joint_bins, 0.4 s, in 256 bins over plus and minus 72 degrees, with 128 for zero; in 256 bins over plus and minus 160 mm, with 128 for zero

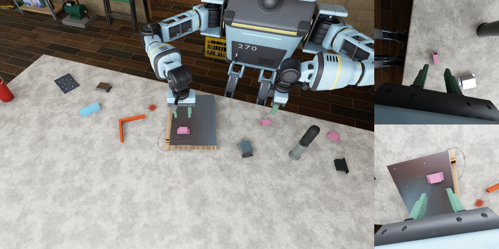R joints 120 42 -88 93 89 -91 32, 563 -232 133, 3 1 -100, 31 -95 0, 49. L joints 132 38 -101 126 -85 82 1, 395 133 128, 0 0 -100, 100 8 0, 39. Torso joints 359. Base. Camera 1098 9 857, -55 -23 -81, -34 94 -3

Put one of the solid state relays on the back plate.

129 127 128 127 129 126 128 113 118 125 121 126 114 122 169 91 127 128 128 128
